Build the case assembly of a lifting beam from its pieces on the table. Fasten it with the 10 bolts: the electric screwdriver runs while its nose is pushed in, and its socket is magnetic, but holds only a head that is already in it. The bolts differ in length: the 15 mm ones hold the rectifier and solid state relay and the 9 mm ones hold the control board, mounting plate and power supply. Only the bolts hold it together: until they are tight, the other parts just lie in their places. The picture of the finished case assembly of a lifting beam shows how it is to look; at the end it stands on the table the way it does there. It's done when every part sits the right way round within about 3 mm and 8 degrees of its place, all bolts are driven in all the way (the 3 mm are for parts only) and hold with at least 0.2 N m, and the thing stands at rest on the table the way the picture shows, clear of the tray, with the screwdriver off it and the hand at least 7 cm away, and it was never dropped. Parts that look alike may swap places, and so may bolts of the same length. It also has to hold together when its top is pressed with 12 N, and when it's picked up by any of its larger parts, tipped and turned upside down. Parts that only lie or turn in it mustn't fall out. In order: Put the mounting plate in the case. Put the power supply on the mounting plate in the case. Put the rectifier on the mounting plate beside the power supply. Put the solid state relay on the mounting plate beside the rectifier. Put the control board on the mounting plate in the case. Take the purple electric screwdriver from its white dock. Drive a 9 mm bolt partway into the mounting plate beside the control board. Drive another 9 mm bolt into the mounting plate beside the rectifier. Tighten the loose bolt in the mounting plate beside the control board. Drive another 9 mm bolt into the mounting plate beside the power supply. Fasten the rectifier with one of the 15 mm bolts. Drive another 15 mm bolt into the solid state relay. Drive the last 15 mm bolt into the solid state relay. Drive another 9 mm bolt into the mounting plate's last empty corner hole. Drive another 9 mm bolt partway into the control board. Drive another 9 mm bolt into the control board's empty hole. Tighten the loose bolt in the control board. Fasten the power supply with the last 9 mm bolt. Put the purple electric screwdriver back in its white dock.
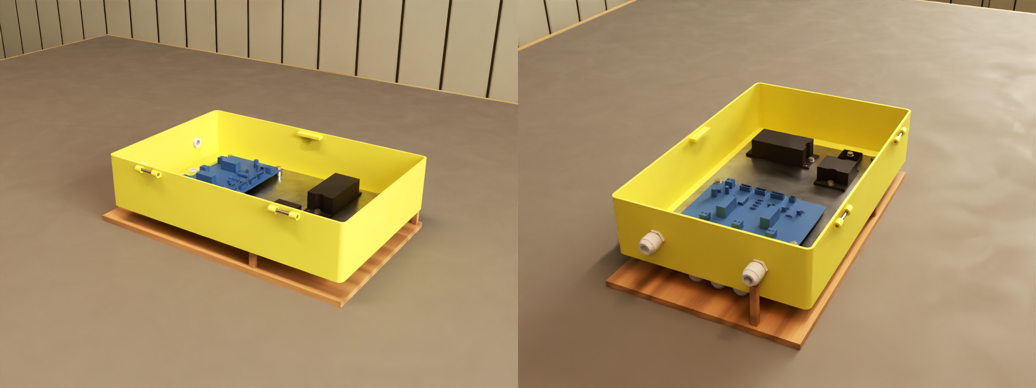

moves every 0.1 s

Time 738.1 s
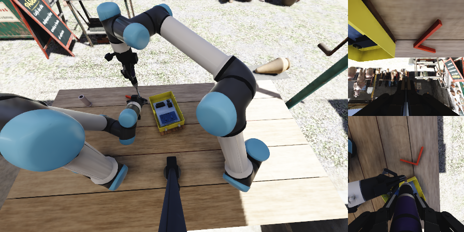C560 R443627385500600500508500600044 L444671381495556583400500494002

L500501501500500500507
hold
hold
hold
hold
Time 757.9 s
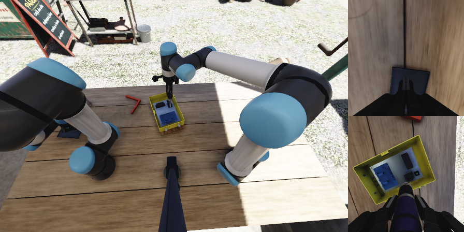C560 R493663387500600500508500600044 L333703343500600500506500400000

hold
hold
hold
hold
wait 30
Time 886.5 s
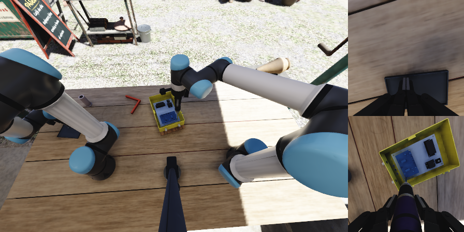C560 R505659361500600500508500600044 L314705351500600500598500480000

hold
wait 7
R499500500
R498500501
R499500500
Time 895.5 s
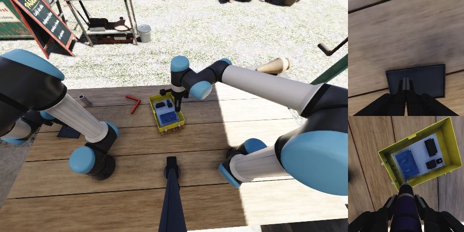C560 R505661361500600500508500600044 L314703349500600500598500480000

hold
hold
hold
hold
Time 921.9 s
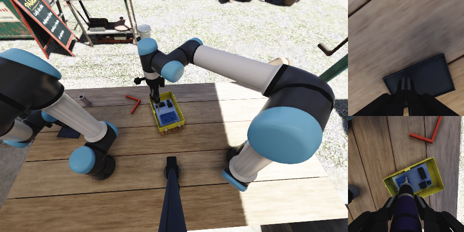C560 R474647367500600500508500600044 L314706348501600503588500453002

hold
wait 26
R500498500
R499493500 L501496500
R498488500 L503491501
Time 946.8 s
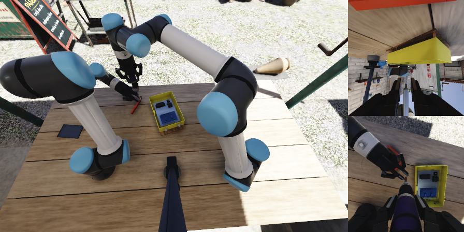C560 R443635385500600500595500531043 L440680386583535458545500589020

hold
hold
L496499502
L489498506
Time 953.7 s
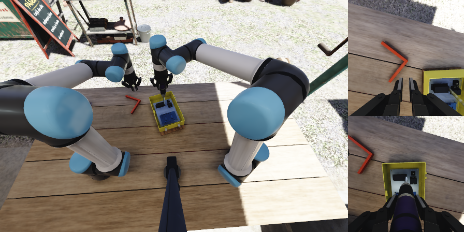C560 R481658393500600500595500531043 L432673403500600500596500529013

hold
hold
hold
hold
hold
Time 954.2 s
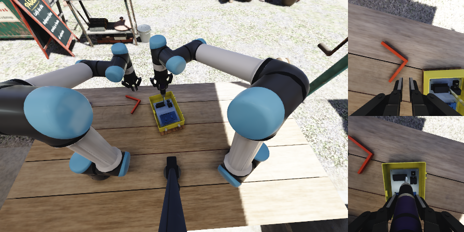C560 R481658393500600500595500531043 L432673403500600500596500529013

hold
hold
hold
hold
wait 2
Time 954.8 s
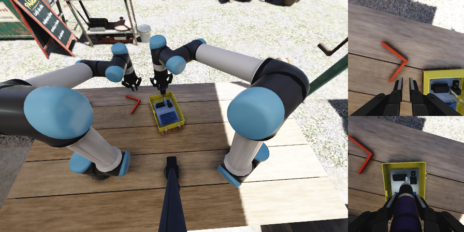C560 R481658393500600500595500531043 L432673403500600500596500529013

hold
hold
hold
hold
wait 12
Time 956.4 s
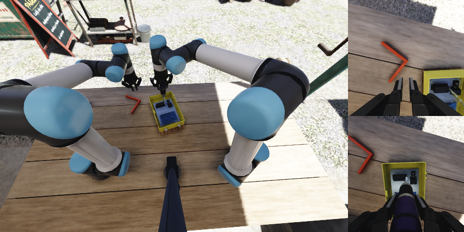C560 R481658393500600500595500531043 L432673403500600500596500529013

hold
hold
hold
hold
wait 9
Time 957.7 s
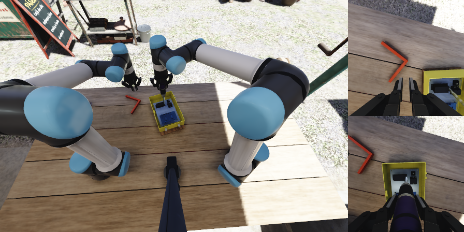C560 R481658393500600500595500531043 L432673403500600500596500529013

hold
hold
hold
hold
hold
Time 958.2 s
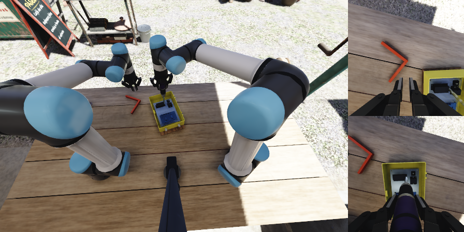C560 R481658393500600500595500531043 L432673403500600500596500529013

hold
hold
hold
hold
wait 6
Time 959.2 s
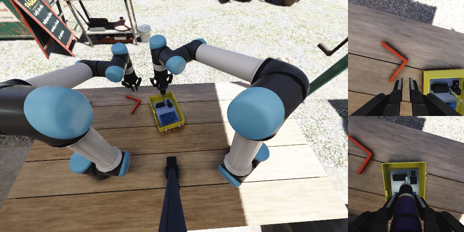C560 R481658393500600500595500531043 L432673403500600500596500529013

hold
hold
hold
hold
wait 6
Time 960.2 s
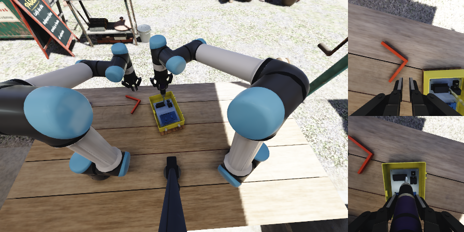C560 R481658393500600500595500531043 L432673403500600500596500529013

hold
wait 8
R500498501
hold
hold
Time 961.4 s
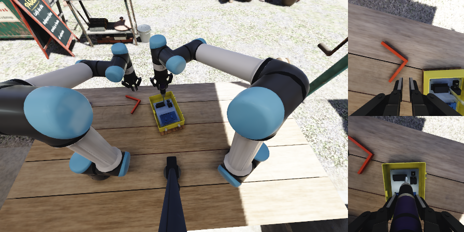C560 R481658393500600500595500531043 L432673403500600500596500529013

R500500500
R500501500
R500501500
R500499500
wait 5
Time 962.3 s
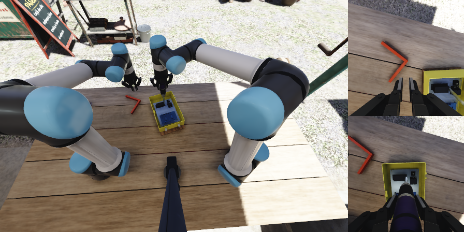C560 R481658393500600500595500531043 L432673403500600500596500529013

hold
hold
hold
hold
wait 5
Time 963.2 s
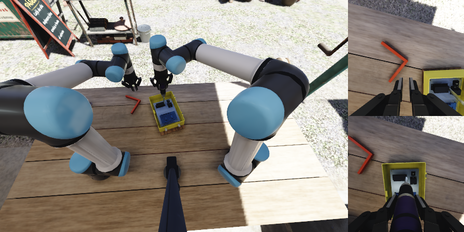C560 R481658393500600500595500531043 L432673403500600500596500529013

hold
hold
hold
hold
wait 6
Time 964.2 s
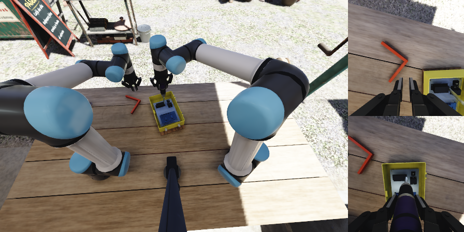C560 R481658393500600500595500531043 L432673403500600500596500529013

hold
hold
hold
hold
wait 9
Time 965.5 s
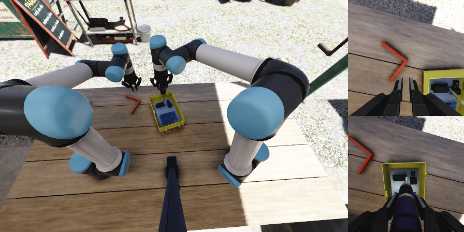C560 R481658393500600500595500531043 L432673403500600500596500529013

hold
hold
hold
hold
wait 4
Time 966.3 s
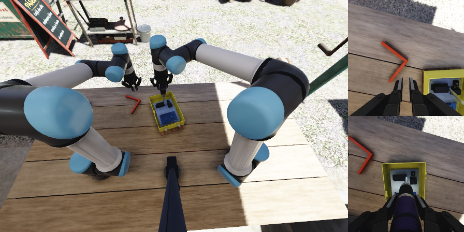C560 R481658393500600500595500531043 L432673403500600500596500529013

hold
hold
hold
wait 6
R500498500
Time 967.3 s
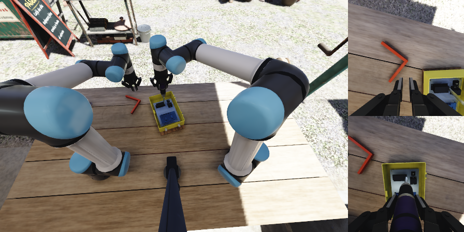C560 R481658393500600500595500531043 L432673403500600500596500529013

R501497500
hold
R501499500
R501500500
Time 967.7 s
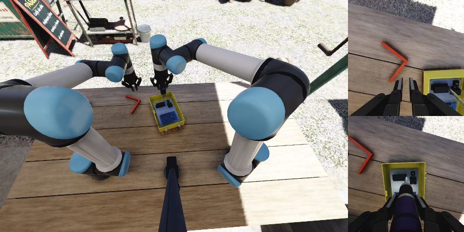C560 R482658393500600500595500531043 L432673403500600500596500529013

R501500500
R500500500
R500501500
hold
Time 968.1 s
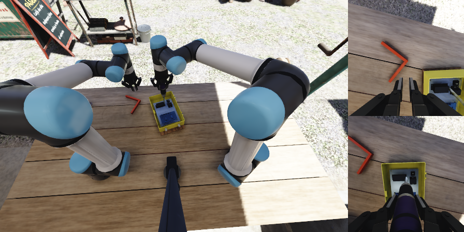C560 R482658393500600500595500531043 L432673403500600500596500529013

hold
hold
hold
hold
hold
hold
hold
hold
hold
hold
hold
hold
hold
hold
hold
hold
hold
hold
hold
hold
hold
hold
hold
hold
hold
hold
R500499500
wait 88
R500498500
R500496500
R500495500
R500494500
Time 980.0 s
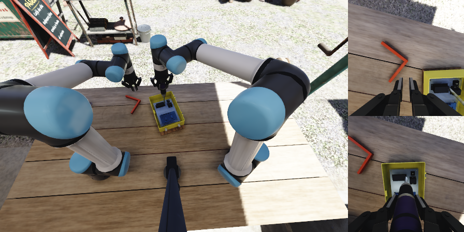C560 R482658393500600500595500531043 L432673403500600500596500529013

R500492500
R500489500
R500488500
R500488500
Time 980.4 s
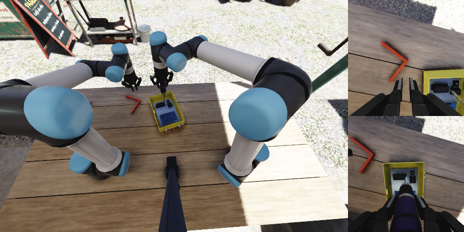C560 R482654393500600500595500531043 L432673403500600500596500529013

R500492500
hold
hold
hold
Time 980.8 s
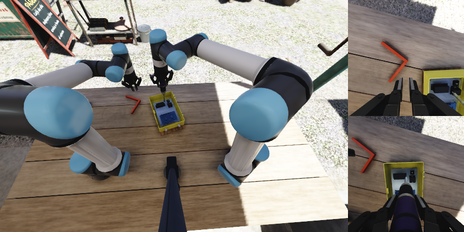C560 R482652393500600500595500531043 L432673403500600500596500529013

hold
hold
hold
hold
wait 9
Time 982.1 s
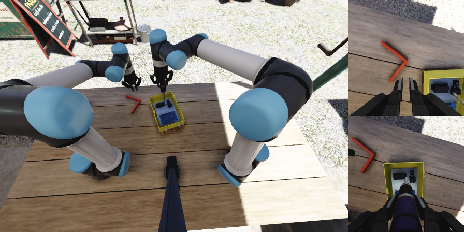C560 R482652393500600500595500531043 L432673403500600500596500529013

hold
hold
hold
hold
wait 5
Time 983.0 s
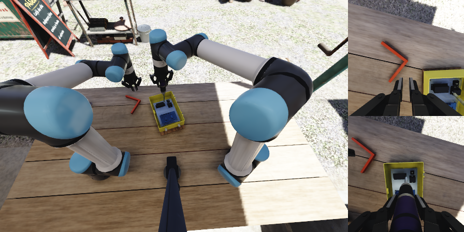C560 R482652393500600500595500531043 L432673403500600500596500529013

hold
hold
hold
hold
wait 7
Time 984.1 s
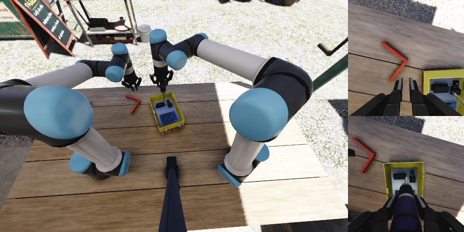C560 R482652393500600500595500531043 L432673403500600500596500529013

hold
hold
hold
hold
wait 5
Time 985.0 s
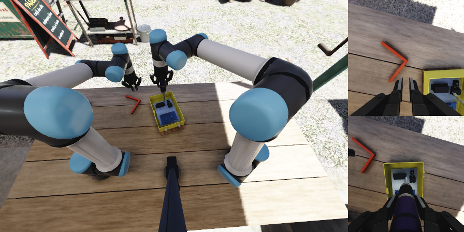C560 R482652393500600500595500531043 L432673403500600500596500529013

hold
hold
hold
hold
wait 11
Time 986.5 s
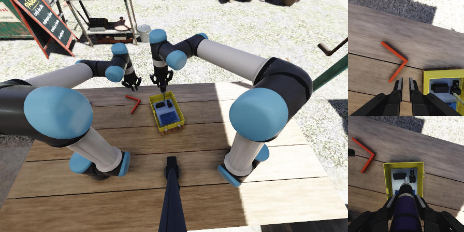C560 R482652393500600500595500531043 L432673403500600500596500529013

hold
hold
hold
hold
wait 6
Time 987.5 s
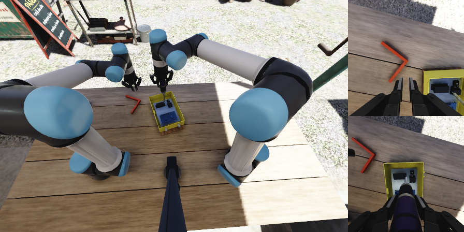C560 R482652393500600500595500531043 L432673403500600500596500529013

hold
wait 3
R500500500
R500502500
R500504500
